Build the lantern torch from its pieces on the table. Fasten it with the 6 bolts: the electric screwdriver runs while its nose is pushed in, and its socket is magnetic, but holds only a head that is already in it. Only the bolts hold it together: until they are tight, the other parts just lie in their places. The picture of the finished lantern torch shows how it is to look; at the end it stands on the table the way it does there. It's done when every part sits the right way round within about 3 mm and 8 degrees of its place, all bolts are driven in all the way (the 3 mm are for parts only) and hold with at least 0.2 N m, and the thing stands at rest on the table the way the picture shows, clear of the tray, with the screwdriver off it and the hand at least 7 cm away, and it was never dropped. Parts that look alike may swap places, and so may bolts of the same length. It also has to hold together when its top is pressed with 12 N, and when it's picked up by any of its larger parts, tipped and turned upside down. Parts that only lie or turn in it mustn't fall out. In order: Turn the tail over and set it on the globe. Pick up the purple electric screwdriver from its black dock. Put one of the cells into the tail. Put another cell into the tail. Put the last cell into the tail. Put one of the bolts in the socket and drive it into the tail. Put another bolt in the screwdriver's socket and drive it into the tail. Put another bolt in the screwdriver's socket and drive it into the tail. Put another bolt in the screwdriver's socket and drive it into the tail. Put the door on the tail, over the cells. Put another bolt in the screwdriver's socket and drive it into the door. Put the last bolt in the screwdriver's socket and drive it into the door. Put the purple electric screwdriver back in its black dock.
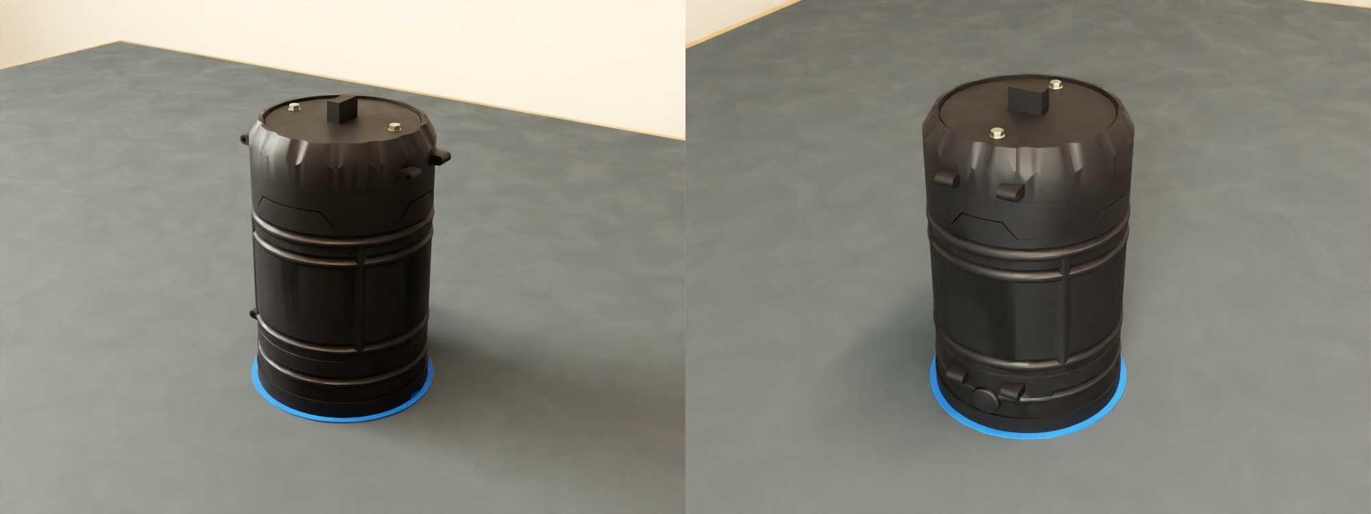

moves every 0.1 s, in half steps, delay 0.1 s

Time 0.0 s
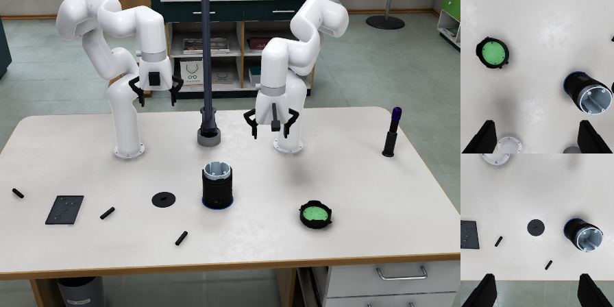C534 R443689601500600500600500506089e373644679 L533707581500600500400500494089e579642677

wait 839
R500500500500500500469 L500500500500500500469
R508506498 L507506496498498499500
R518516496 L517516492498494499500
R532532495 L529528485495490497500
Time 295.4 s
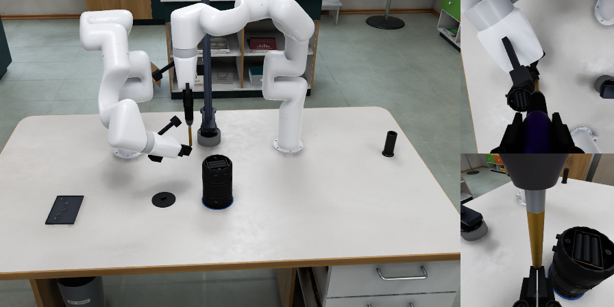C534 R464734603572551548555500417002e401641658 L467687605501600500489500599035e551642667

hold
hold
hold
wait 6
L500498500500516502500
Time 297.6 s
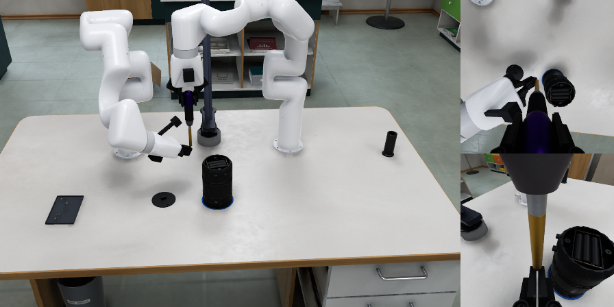C534 R464734603572551547555500417002e401641658 L467688605501600500599499515035e551642667

hold
L500500500
hold
hold
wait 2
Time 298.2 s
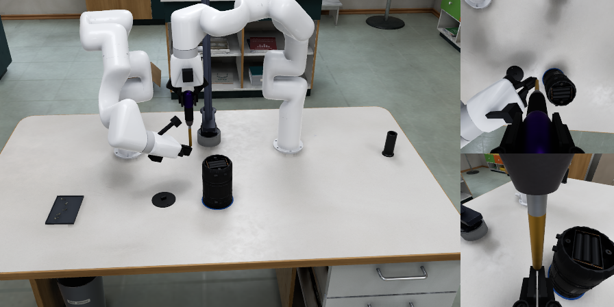C534 R464734603572551547555500417002e401641658 L467688605501600500599500514035e551642667

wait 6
R500500500500500500514
R500500500500500500503
R500500500
hold
hold
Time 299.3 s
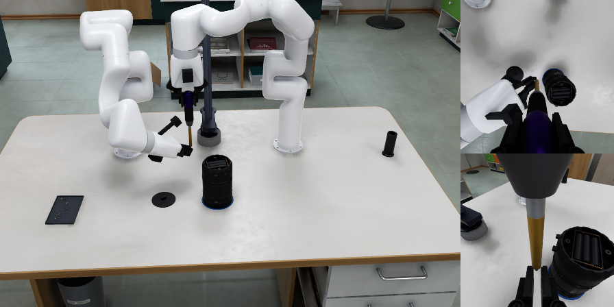C534 R464734603572551547555500417008e401641658 L467688605501600500599499514035e551642667

hold
hold
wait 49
R492494494 L500488500
R481486488 L502476500
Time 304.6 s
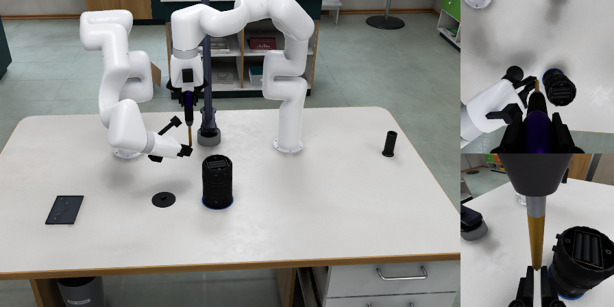C534 R463734603572551548555500417008e401641658 L467687605501600500599499514035e551642667

R463476476 L513470495
R452470472502500501507 L531472491
R438468465509508512500 L551488482
R426470464519516526500 L561508481
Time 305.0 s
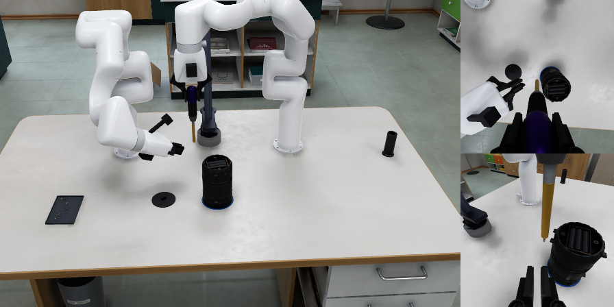C534 R454729597571552547553504415011e399641658 L473682603500600500599500514035e552641670

R416480467525522537500 L559524482
R414498475529526543500 L546524485
R413510480532532546500 L529526491
R416518485530534546500 L516526496
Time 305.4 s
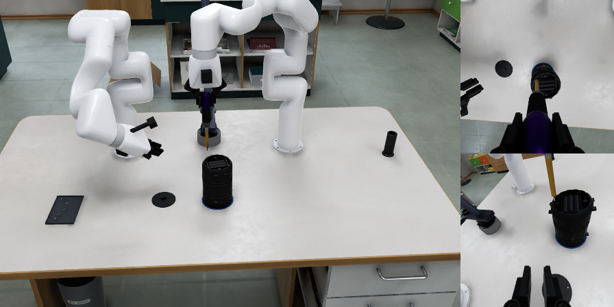C534 R436727591563563545530533411015e398641658 L483688600500600500599500514035e554640677

R416528491528536547500 L508524498
R419532495525536543500 L504520499
R419538499523538544500 L502516500
R422542500523538544500 L500510502
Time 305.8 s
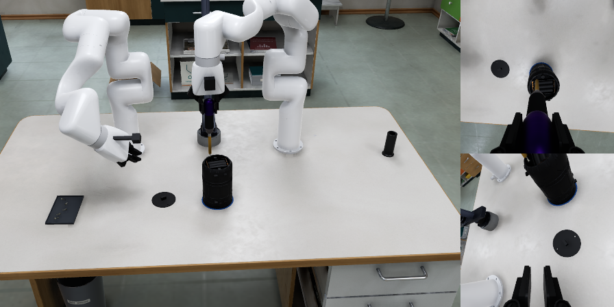C534 R418733590553574542491554417015e396641658 L484693600501600500599499514035e554640679

R422542500521540544500 L500506500
R422544502518542543500 L500508500
R420546503515544544500 L500506500
R423544504512544542500 L500502500
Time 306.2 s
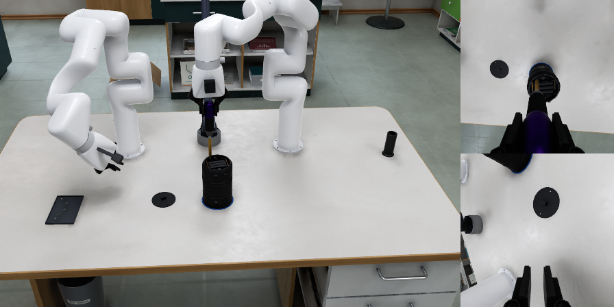C534 R401743590541583538449555435015e395641658 L484695600501600500599499514035e554640680

R427544503512546542500 L498500500
R425544504510548541500
R425546504507548539500
R420544503505550540500 L500498500
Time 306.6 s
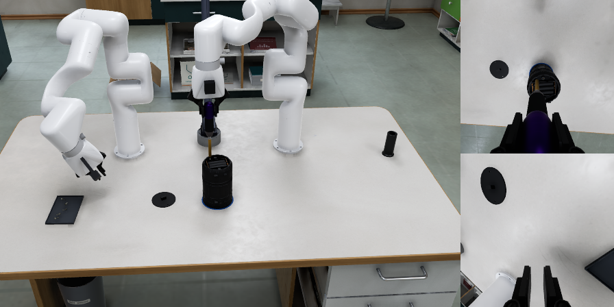C534 R384752590528590533416539463015e394641657 L484695600500600500599500514035e554640680

R424540502505548538500
R424538502503548536500
R436532499499542531500
R444526499498536525500
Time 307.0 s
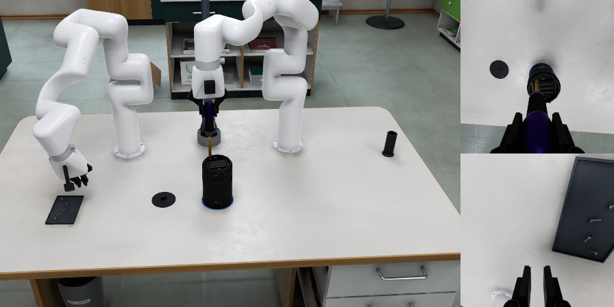C534 R369760591515595528401516496015e393642655 L484695600500600500599500514035e554640680

R456520498498528519500
R467516498499522515500
R474510496499516513500
R479508497498512511500
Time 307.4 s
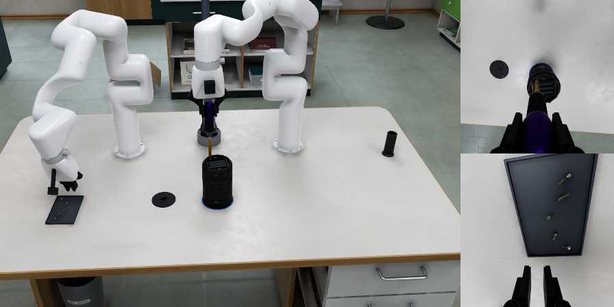C534 R361763590509596526401505514015e393642653 L484695600500600500599500514035e554640680

R484506500498510507500
R488506501499508504500
R489502498499506504500
R493502498
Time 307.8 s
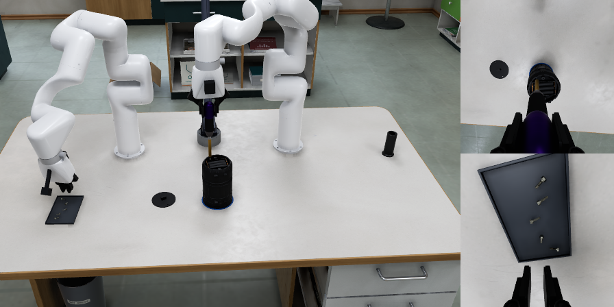C534 R358765590506597524402501520015e393643652 L484695600500600500599500514035e554640680

R494502499499502502500
R496502499
hold
R498500499
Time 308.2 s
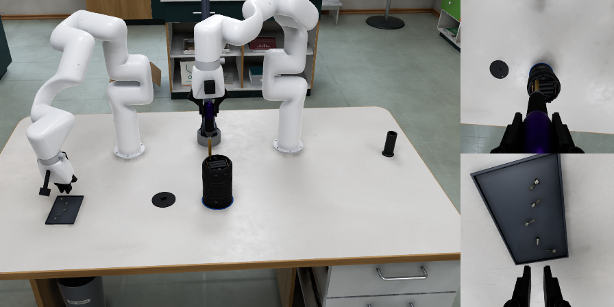C534 R357765590505597524402500521015e393643652 L484695600500600500599500514035e554640680

hold
hold
hold
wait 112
R500504500500502500496e509502494
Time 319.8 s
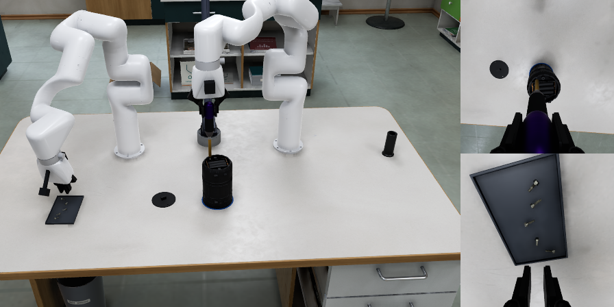C534 R357765590505597524402500521015e393643652 L484695600500600500599500514035e554640680

R500516500
R502528501
R500534502500498500500
R500532500
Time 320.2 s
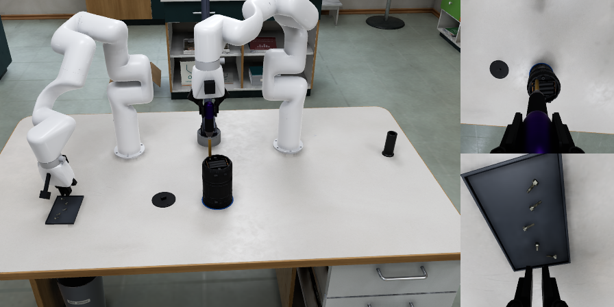C534 R357770590506597524402500521011e394644647 L484695600500600500599500514035e554640680

R500528500
R500522500
R500514498
R500512500
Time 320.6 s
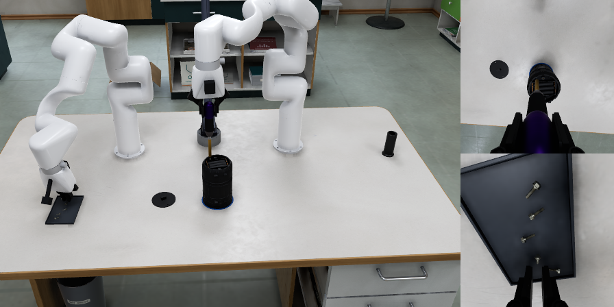C534 R357775590506597524402500521011e395646644 L484695600500600500599500514035e554640680

R502510500
R500508500
hold
R500504500
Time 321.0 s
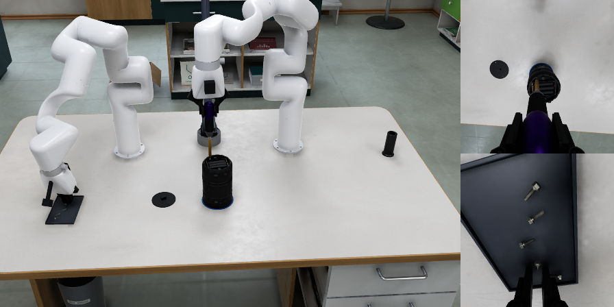C534 R357776590505597524402500521011e395646642 L484695600500600500599500514035e554640680

R500504500500500500495
R500504500500500500495
R500504500500500500495
R502504501500500500493
hold
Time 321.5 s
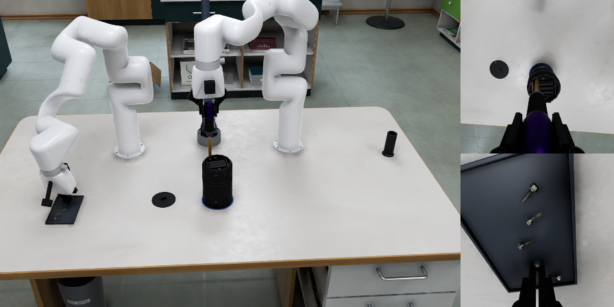C534 R357776589505597523402500521002e395646642 L484695600500600500599500514035e554640680

R502502501
hold
hold
hold
hold
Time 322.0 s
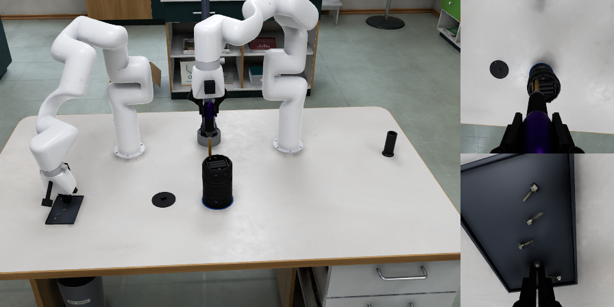C534 R357776589505597523402500521002e395646642 L484695600500600500599500514035e554640680

hold
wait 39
L500500500
L500506500
L500512500
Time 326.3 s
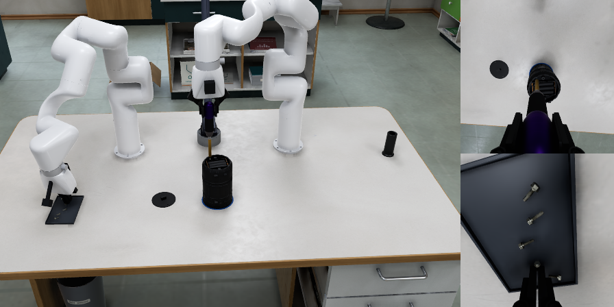C534 R357776589505597523402500521002e395646642 L484695600500600500599500514035e554640680

L500514500
L500512500
L500506500
L500502500
